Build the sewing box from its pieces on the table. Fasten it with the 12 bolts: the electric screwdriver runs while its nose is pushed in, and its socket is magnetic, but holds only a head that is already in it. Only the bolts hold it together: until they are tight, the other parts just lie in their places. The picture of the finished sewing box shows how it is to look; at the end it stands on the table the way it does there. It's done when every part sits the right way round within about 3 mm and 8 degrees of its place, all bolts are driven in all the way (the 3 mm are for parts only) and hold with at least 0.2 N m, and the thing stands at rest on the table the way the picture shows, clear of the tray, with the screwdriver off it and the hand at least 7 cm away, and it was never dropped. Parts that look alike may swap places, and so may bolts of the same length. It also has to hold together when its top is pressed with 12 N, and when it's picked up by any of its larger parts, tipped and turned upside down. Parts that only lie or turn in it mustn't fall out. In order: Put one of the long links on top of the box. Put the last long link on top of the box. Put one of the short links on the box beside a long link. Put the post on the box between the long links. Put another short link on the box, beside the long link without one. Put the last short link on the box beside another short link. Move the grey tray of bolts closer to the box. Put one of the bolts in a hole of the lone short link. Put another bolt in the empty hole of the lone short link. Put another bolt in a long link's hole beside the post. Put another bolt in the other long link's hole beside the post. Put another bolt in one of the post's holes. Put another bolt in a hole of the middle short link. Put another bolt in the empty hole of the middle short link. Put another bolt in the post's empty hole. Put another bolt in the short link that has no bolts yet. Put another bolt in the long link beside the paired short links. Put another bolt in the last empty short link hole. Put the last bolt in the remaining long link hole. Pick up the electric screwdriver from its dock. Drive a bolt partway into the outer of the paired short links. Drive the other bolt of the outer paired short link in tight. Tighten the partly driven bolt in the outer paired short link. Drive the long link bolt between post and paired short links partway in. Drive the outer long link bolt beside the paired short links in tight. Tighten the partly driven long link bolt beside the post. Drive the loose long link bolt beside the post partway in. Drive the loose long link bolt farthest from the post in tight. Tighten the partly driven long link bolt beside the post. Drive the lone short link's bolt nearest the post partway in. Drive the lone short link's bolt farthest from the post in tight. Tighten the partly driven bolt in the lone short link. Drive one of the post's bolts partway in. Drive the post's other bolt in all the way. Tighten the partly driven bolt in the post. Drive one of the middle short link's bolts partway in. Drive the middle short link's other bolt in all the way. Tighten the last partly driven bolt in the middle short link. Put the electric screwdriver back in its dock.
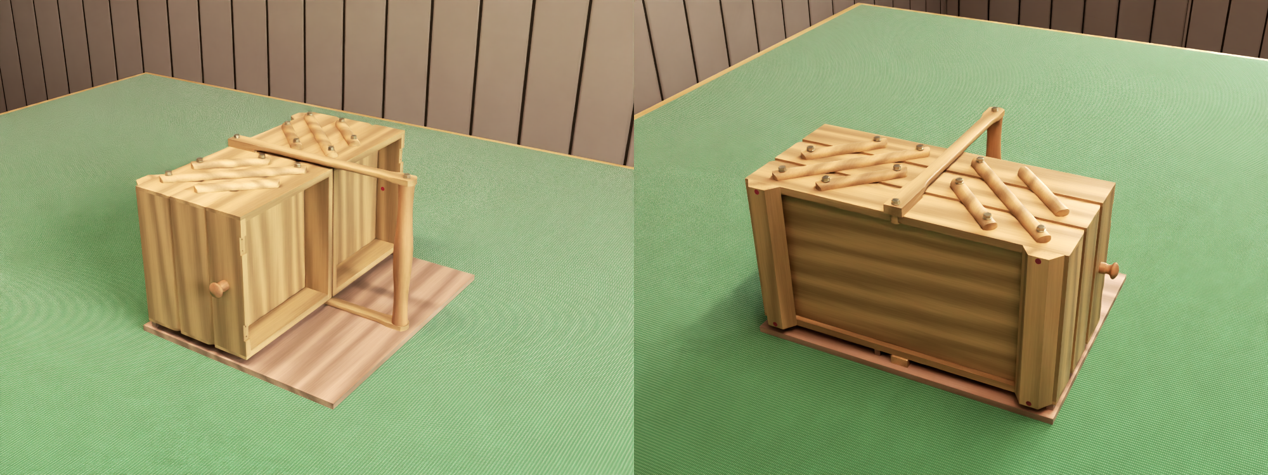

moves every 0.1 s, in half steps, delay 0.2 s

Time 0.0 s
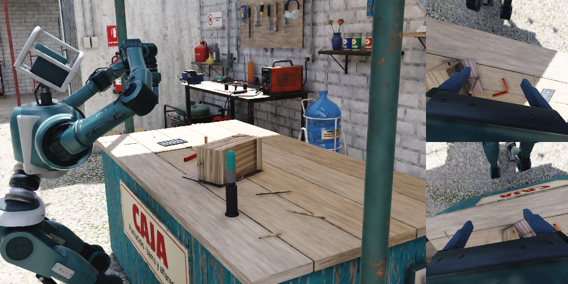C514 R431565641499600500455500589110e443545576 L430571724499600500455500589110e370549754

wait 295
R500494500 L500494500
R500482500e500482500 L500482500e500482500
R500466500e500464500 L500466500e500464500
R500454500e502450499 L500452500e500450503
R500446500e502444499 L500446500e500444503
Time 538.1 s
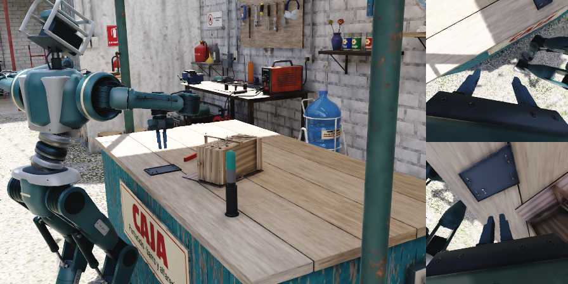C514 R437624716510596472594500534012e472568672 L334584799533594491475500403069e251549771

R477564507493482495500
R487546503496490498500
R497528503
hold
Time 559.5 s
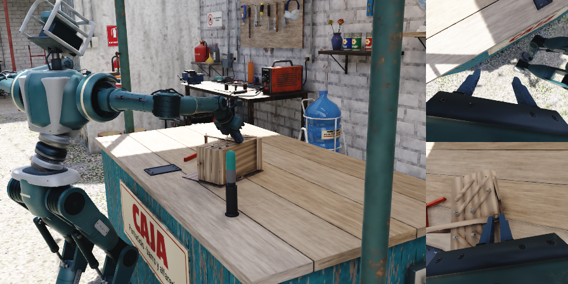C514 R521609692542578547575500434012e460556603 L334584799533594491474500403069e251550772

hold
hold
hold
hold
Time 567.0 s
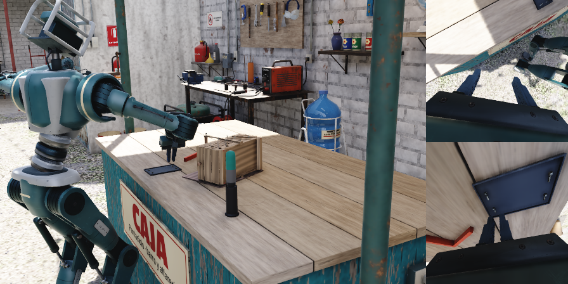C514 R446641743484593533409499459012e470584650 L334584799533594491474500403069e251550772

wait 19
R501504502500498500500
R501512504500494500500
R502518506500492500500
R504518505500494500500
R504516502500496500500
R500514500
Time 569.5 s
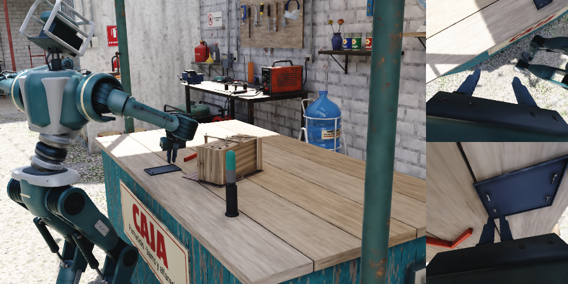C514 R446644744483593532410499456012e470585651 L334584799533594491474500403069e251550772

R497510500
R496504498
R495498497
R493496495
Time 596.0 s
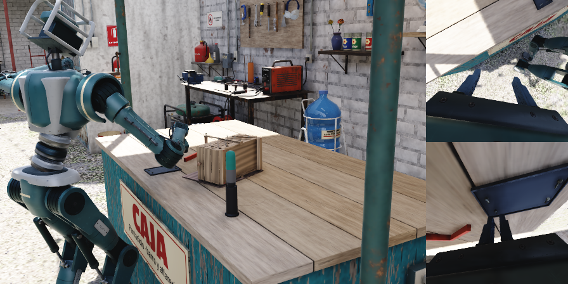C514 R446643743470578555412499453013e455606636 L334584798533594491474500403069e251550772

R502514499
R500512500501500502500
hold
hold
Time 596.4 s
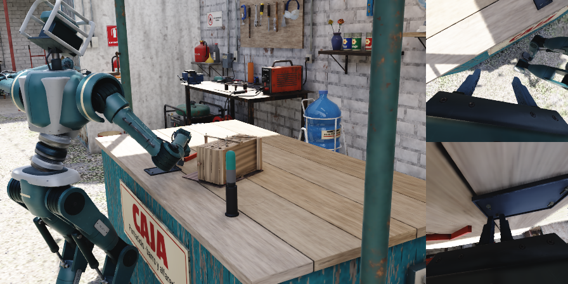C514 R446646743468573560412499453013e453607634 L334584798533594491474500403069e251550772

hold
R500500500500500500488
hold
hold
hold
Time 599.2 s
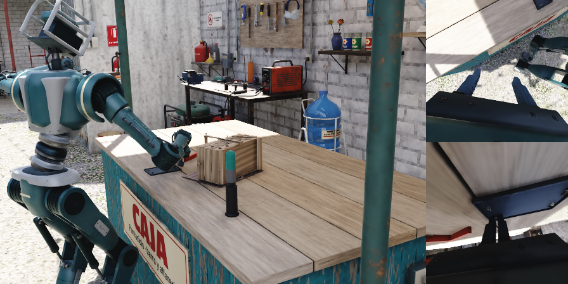C514 R446646743467574559412499452006e454606634 L335584799533594491474500403069e251550772

R494484508495490497500e518488521
R494482508495488497500
R495478507493486495500e522480526
R494474508490482495500
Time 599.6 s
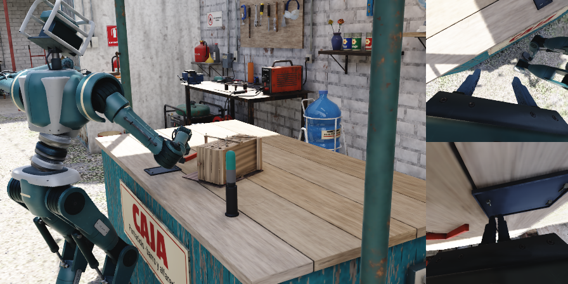C514 R445643744465576555415499447006e457604638 L334584799533594491475500403069e251550772

R495472507489480494500e524474537
R495472507489478491500e526468539
R500468503488476489500e529462539
R501466502487474488500e528462542
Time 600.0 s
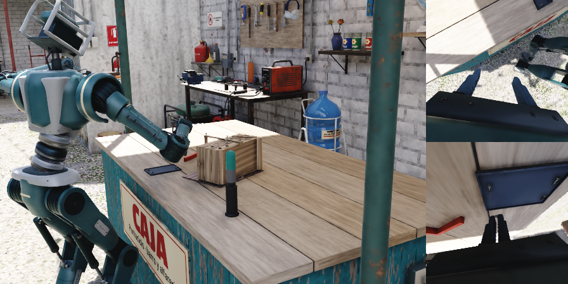C514 R444638746462581545423499436006e462599645 L334584799533594491475500403069e251550772

R506464498487472485500e526458541
R512460495486470483500e526450541
R518458490484468479500e524444540
R524458485483468475500e524440537
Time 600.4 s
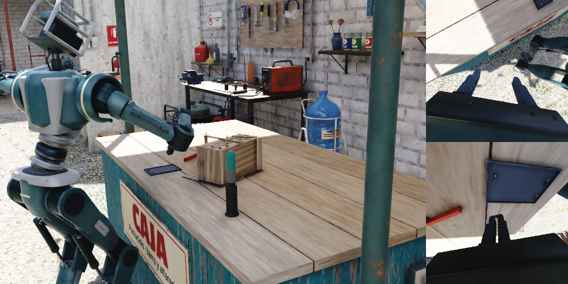C514 R444631746463588530436499423006e467590654 L335584799533594491475500403069e251550772

R531454481483468472500e523432533
R538450477484468469500e522428526
R546446471484468466500e520424517
R553444464486470462500e518422505
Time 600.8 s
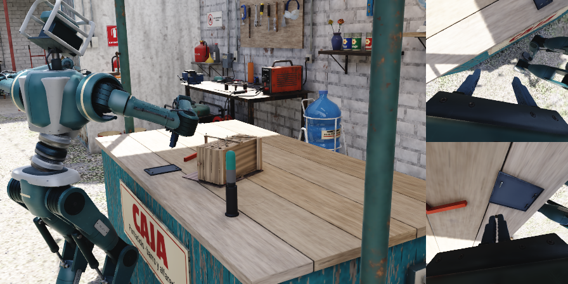C514 R449622743475596511456499410006e472576660 L334584799533594491474500403069e251550772

R559440462487474461500e513420494
R561438457489478460500e510422484
R561436455490480461500e507424475 Le500500500
R562436449493484461500e507430465
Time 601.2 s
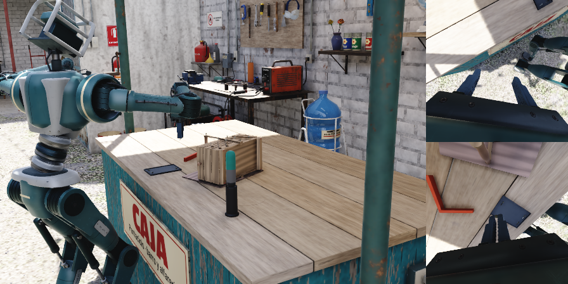C514 R460610735501600499475499403006e475560659 L335584799533594491474500403069e251549771

R559434449494488463500e501436459 Le501508502
R553436448494492466500e497440457
R548444445494496468500e495454454 Le501510502
R543440449495500473500e495456454
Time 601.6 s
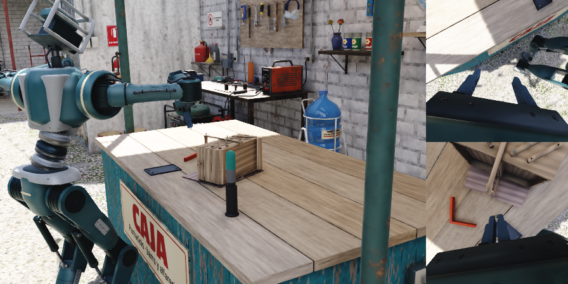C514 R472597724529596495486499401006e476546651 L334584798533594491474500403069e251551772

R538448449497502476500e493462456
R532454451497502479500e492470457
R529458454497502481500e490476461
R523462456496504483500
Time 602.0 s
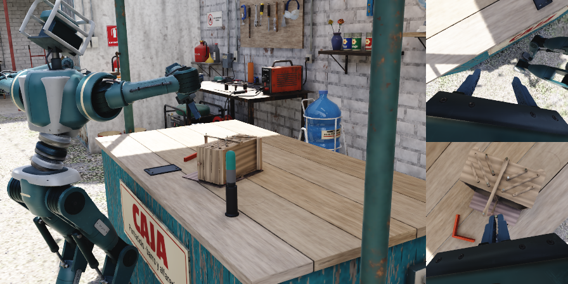C514 R481586713547588493486499401006e474538641 L335584798533594491474500403069e251549771

R518466460497504484500e491484468
R515470466497504487500
R513474470499504490500e492488475
R509480474499504493500
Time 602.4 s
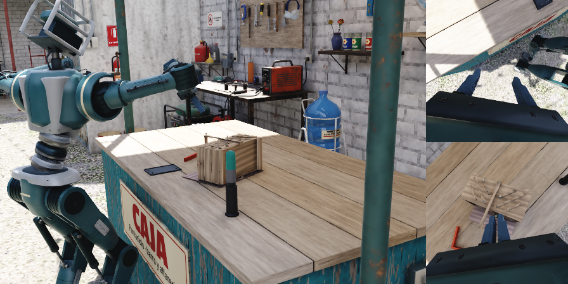C514 R486578704557582490484499401006e472535634 L334584799533594491474500403069e251550771

R507484478499504493500
R505490485e494494490
R504492489499502496500
hold
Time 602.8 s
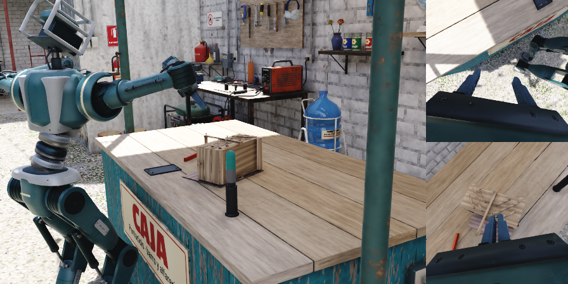C514 R488574699561578487481499402006e471534630 L334584798533594491474500403069e251550771

hold
hold
hold
hold
hold
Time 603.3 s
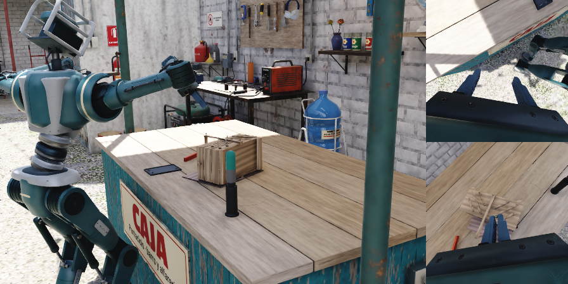C514 R488574698562577487480499402006e471534630 L334584799533594491474500403069e251550772

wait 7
R500494500
R500482500
R508488506
R521512518
R528548526
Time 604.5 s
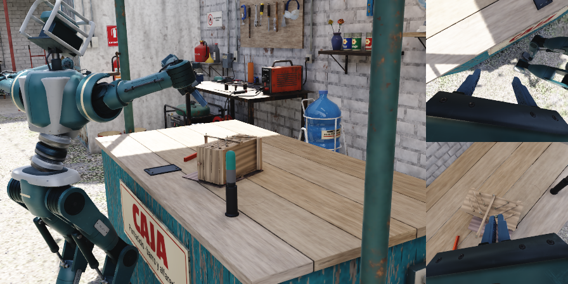C514 R488571698562578487480499402006e471533630 L334584798533594491474500403069e251550772

R525582523
R508596509
R488596489e506524498
R475586477
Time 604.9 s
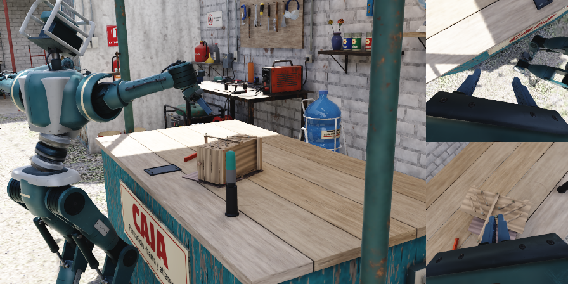C514 R493586703562577486480499402006e472537634 L335584799533594491474500403069e251550772

R475576477
R483562486
R492544494
R497526497e502518499
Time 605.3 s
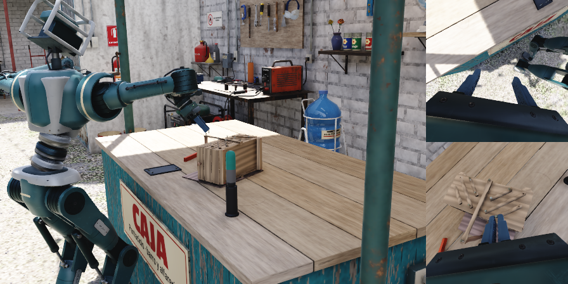C514 R488602699562577487480499402006e473541633 L334584798533594491474500403069e251550771

hold
hold
R500498500
hold
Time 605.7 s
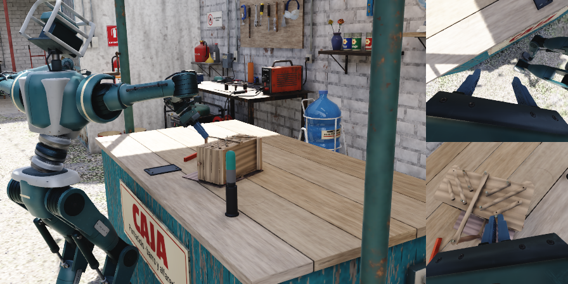C514 R488605698562577487480499402006e473544633 L335584799533594491475500403069e251551772

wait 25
R503502500
R507504499
R510504499
R510504499
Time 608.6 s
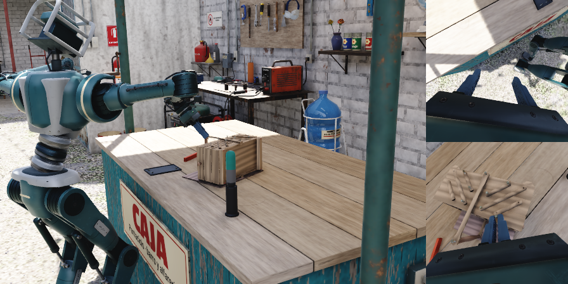C514 R489606698562577487480499402006e473544633 L334584799533594491474500403069e251551772

R510504499
R510506499
R508504501
R506504500
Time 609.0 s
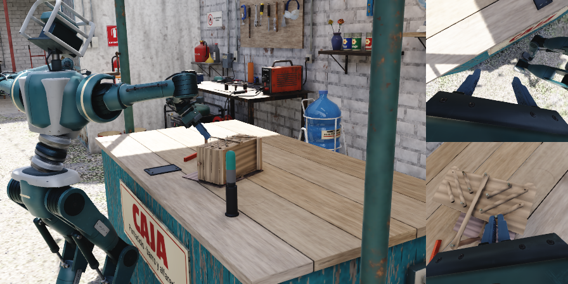C514 R491607698562577487480499402006e473544632 L334584799533594491474500403069e251551772

R504506499
R503508500
R500508500
R500508500
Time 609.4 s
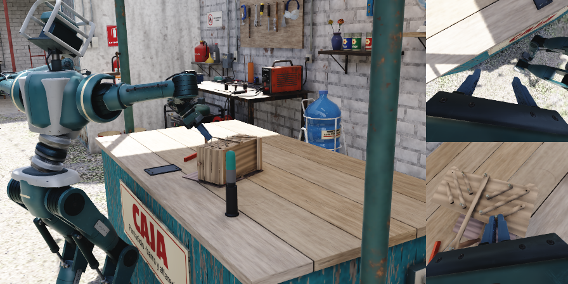C514 R492608698562577487480499402006e473545632 L334584798533594491474500403069e251551772

R500508500
R500506500
R500506500
R500506500
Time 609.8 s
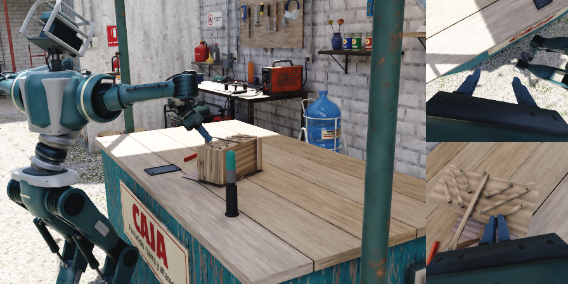C514 R492609698562577487480499402006e474545633 L334584799533594491474500403069e251551772

hold
hold
hold
hold
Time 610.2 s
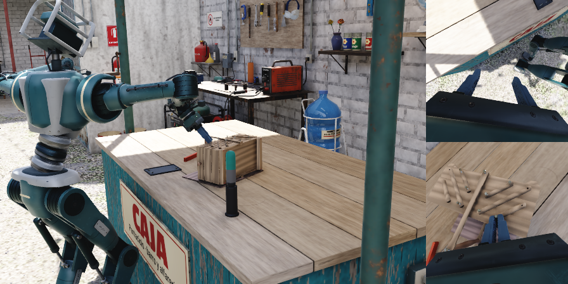C514 R492610698562577487480499402006e474545633 L334584798533594491474500403069e251551772

hold
hold
hold
hold
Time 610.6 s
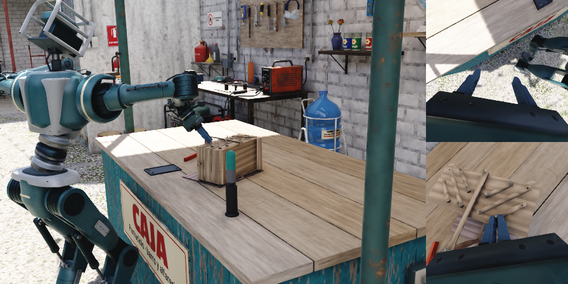C514 R492610698562577487480499402006e474545633 L334584798533594491474500403069e251551772

hold
hold
hold
R498500501500500500514
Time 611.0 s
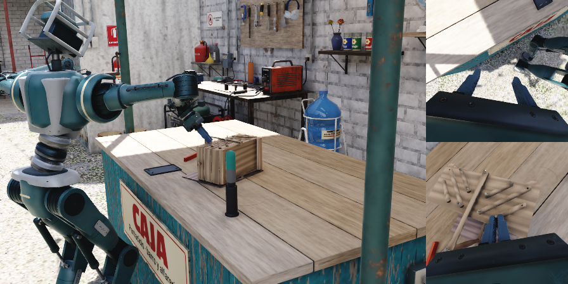C514 R492610698562577487480499402006e474545633 L334584798533594491474500403069e251551772

R498500501498500501506
hold
R502500499500500500500
hold
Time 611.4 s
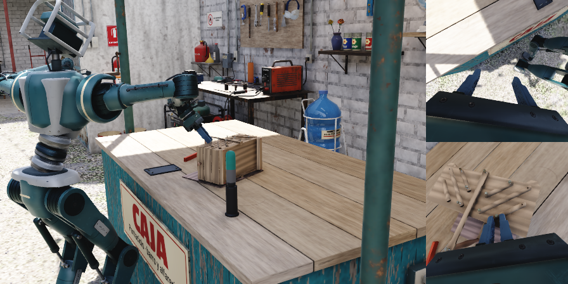C514 R492610698562578486480498402012e474545633 L334584799533594491474500403069e251551772

hold
hold
hold
hold
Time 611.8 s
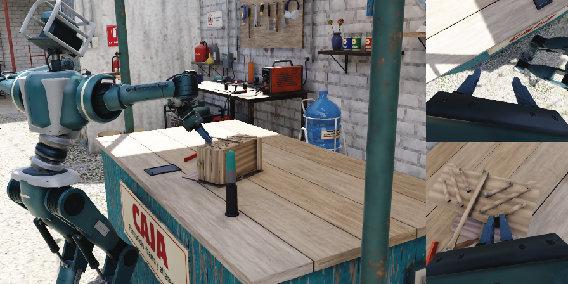C514 R492610698562578487480499402012e474545633 L334584799533594491474500403069e251551772

hold
hold
hold
hold
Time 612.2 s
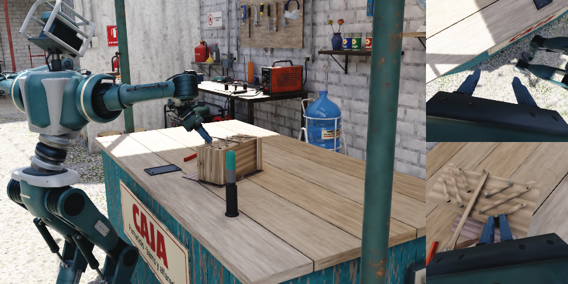C514 R492610698562578487480499402012e474545633 L334584799533594491474500403069e251551772

hold
hold
hold
hold
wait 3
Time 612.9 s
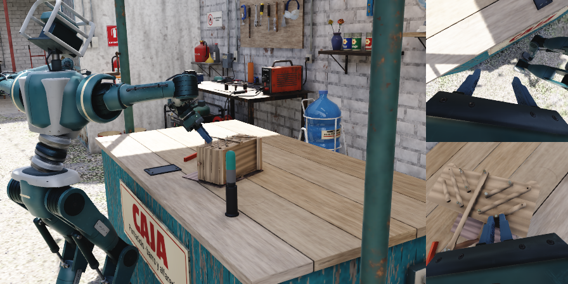C514 R492610698562578487480499402012e474545633 L334584799533594491474500403069e251551772

hold
hold
hold
hold
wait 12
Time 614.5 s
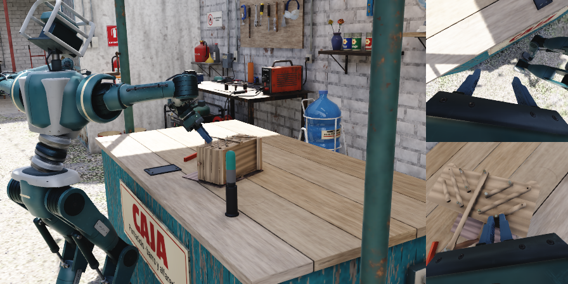C514 R492610698562578487480499402012e474545633 L334584799533594491474500403069e251551772

hold
hold
hold
hold
hold
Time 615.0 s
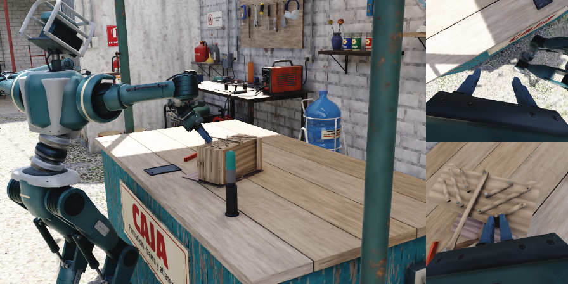C514 R492610698562578487480499402012e474545633 L334584799533594491474500403069e251551772

hold
hold
hold
hold
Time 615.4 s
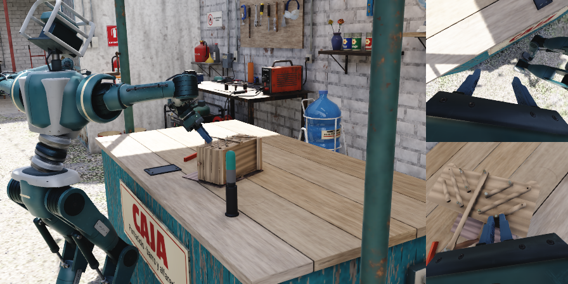C514 R492610698562578487480499402012e474545633 L334584799533594491474500403069e251551772

hold
hold
R498496501
R493486501
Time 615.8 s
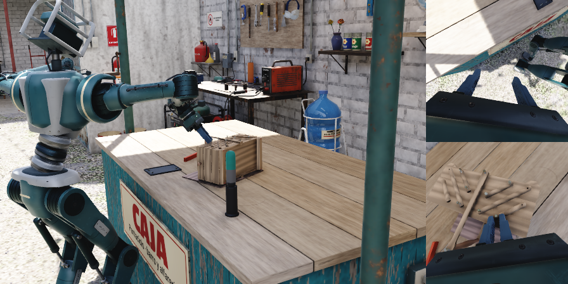C514 R492610698562578487480499402012e474545633 L334584799533594491474500403069e251551772

R481478506501502507500
R464480513503504519500
R452490521507504529500
R446502523508506533500
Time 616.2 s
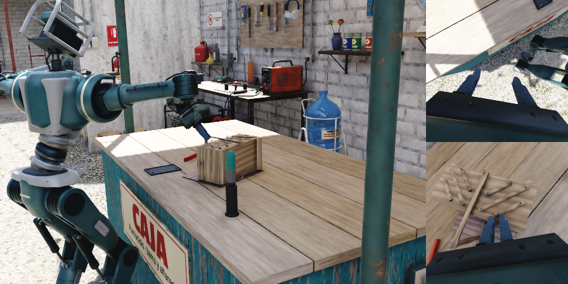C514 R488607699557581487479499402012e474544633 L334584798533594491474500403069e251551772

R445508522507506536500
R443510523509506537500
R442510524510506536500e501494507
R440508523509508535500
